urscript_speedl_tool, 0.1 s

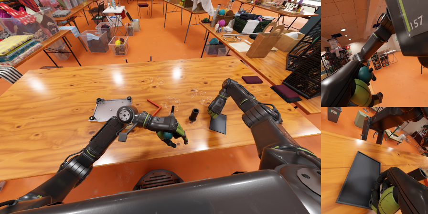R 358 613 400, -1 100 0, -61 -1 -80, 0, tips 18 40 105, 20 54 106, 7 44 66, -10 42 59, -22 41 53. L 70 402 142, 58 71 -39, -78 62 -4, 19, tips 15 -23 124, 15 -71 125, 6 -44 74, -9 -37 71, -22 -33 68. Base. Head -8 52. Camera 610, 0 79 62, 100 0 0

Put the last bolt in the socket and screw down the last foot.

speedl(in_tool([-0.001, -0.001, -0.020, 0.03, -0.09, 0.01]), a=5) # right
rq_move(255) # right
set_thumb([0.000, 0.000, 0.000]) # right
set_index([0.001, -0.012, 0.000]) # right
set_middle([0.000, -0.001, -0.011]) # right
set_ring([0.001, 0.008, -0.010]) # right
set_little([0.000, 0.000, 0.000]) # right
speedl(in_tool([0.000, 0.000, 0.000, 0.00, 0.00, 0.00]), a=5) # left
rq_move(203) # left
set_thumb([0.000, 0.000, 0.000]) # left
set_index([0.000, 0.000, 0.000]) # left
set_middle([0.000, 0.000, 0.000]) # left
set_ring([0.000, 0.000, 0.000]) # left
set_little([0.000, 0.000, 0.000]) # left
set_base([0.000, 0.000, 0.00])
set_head([0.00, 0.00])
